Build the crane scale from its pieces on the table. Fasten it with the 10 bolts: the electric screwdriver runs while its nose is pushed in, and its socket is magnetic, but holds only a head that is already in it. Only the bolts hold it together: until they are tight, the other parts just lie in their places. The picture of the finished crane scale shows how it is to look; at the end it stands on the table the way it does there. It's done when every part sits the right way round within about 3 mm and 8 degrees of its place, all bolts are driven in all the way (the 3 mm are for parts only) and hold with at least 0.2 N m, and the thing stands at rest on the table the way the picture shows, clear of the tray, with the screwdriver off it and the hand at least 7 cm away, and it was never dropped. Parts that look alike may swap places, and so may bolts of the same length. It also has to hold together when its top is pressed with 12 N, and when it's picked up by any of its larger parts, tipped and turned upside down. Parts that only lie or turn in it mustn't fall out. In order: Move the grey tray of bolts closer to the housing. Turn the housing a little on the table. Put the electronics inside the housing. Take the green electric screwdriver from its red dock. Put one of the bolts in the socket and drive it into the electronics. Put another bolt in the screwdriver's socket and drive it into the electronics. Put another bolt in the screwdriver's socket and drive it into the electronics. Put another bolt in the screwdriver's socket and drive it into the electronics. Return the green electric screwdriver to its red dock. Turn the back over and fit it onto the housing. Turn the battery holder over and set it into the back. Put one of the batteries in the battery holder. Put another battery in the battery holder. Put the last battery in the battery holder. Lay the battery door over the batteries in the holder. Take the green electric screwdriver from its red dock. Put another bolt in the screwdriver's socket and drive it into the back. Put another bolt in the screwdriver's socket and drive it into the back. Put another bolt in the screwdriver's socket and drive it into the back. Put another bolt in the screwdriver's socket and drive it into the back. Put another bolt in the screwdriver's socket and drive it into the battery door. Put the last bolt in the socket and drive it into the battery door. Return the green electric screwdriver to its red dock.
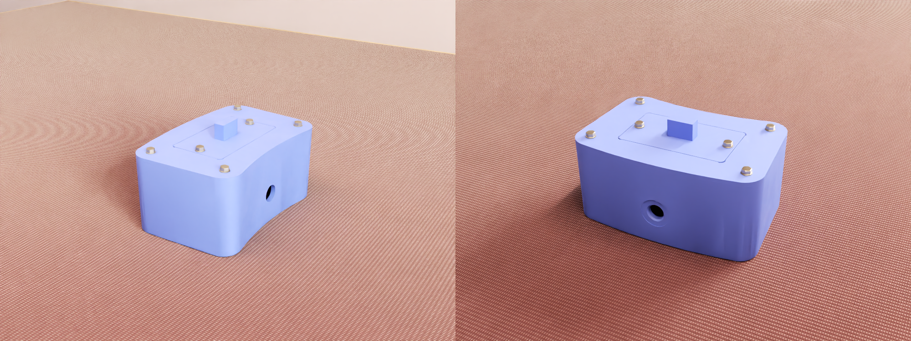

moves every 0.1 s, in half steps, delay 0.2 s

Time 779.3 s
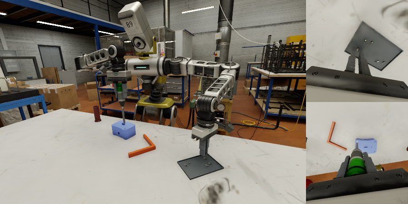C516 R462540424500600499409500541034e404498464 L553594378500600500420500439010e597516430

L502516501500506500500
L500516500
L500512500
L500506500
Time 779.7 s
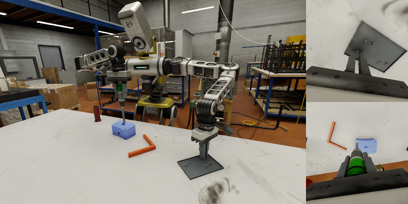C516 R462540424500600499409500541034e404498464 L553597379500600500418500443010e597517429

hold
L500502500500500500490
hold
hold
hold
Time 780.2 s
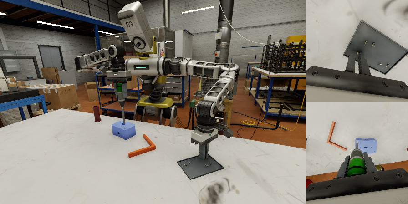C516 R462540424500600499409500541034e404498464 L553598378500600500418500443002e597517429

hold
hold
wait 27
L500494500
L500484500
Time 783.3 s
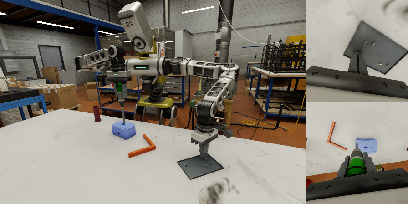C516 R462540424500600499409500541034e404498464 L553598378500600500418500443002e596517429

L496466502498504499500
L490452502496510499500
L480446504488522498500
L471446509483536496500
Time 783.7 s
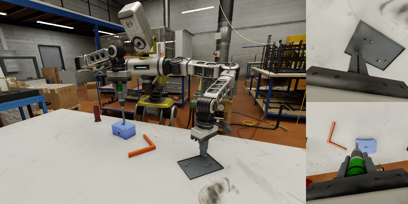C516 R462540424500600499409500541034e404498464 L552591379500600499416500446002e598515430

L463446513478548495500
L456448515474554494500
L453450515474556494500
L452452517474558494500
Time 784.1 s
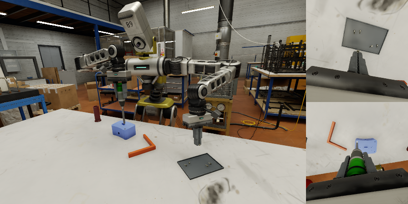C516 R462540424500600499409500541034e404498464 L544580381501598483403497476002e600512433

L450450518473558498500
L446448520473556504500
L446446520475556508500
L446448520475558511500
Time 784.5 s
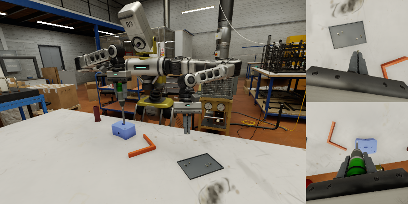C516 R462540424500600499409500541034e404498464 L533569385491593464402498519002e603510436

L446452520476558513500
L445458521477558515500
L442468525477556517500e513498524
L443480527479556519500
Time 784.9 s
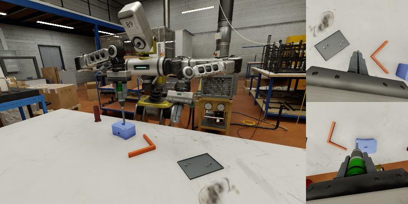C516 R463540424500600499409500541034e404498464 L522559389466584457419497559002e606507442

R504496498 L443496530482558521500
R511492496 L440510533486558522500
R519492493 L444522531489554525500
R525492489 L450528531492552525500
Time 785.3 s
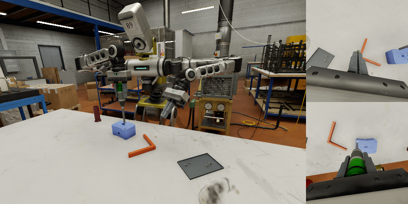C516 R464540424500600499409500541034e405498464 L509557396438571467451497587002e608508444

R530492489 L454532529492548522500
R530490489 L457532529493546520500
R529490488 L458530527494544519500
R532490488 L457534532497546521500
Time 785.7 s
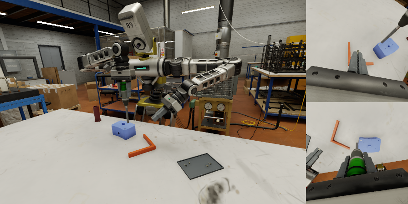C516 R469538422500600499409500541034e410497461 L499564402419558490485497599002e605511440

R534490487497500500500 L453540536501550524500e458544451
R533490489 L452540538504554527500
R528490489 L452536538507556529500
R519494493 L455538538508556528500
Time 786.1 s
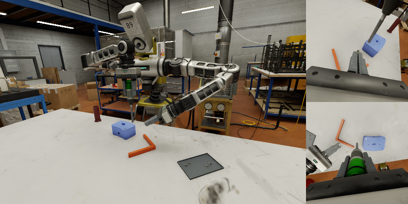C516 R476536419499600498409500541034e417495459 L489572409412543521522497598002e596521430

L457538535508556525500
L464532530506546521500
L475522523505532515500
L488512514504520508500
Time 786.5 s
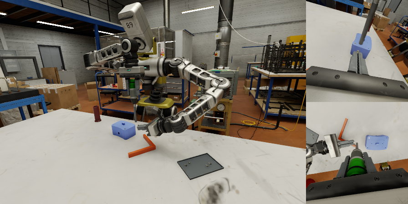C516 R479536418500600498409500541034e420495458 L480579417421525556558498582002e579536421

hold
L499502502
hold
hold
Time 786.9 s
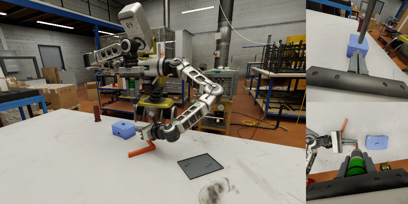C516 R479536418500600498409500541034e420495458 L478581419426521563565500576002e574539419

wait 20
R500498500500498500500
R500500500500492500500
R502502501500484500500
R500506503500468500500
R499512504500452500500
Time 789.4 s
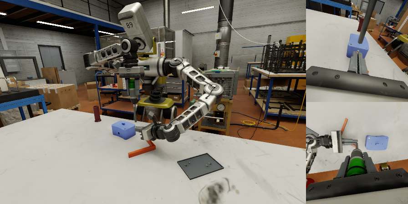C516 R479536418500600498407500538034e420495458 L478581419426521563565499576002e574539419

R497514503500448500500
R497514503500456500500
R499512502500472500500
R499510502500488500500
